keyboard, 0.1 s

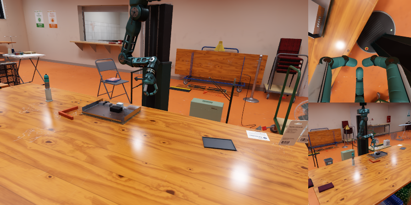R -22 418 1318, -1 100 0, 41 0 91, 15, tips 0 -16 137, 14 8 136, -14 8 136. Base. Camera 494, 2 34 94, 100 -5 0

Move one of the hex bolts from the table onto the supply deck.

> a3 s1 e1 B 0 0 0.7
